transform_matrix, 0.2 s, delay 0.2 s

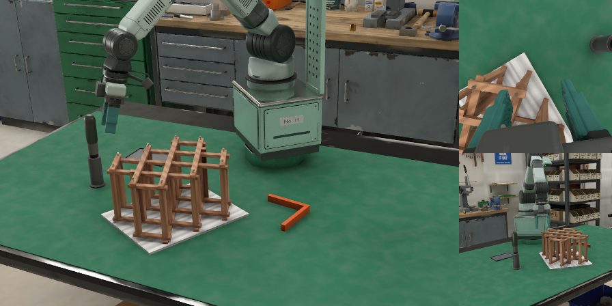R 542 151 249, 24 3 -97, -1 -100 -4, 59. Camera 739 1894 896, -27 -88 -40, -95 31 -3
matrix: 0.970 -0.012 0.245 0.542 -0.021 -0.999 0.035 0.151 0.244 -0.039 -0.969 0.249; gripper: 0.059

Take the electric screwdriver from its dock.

matrix: 0.977 0.182 0.112 0.564 0.179 -0.983 0.038 0.056 0.117 -0.017 -0.993 0.265
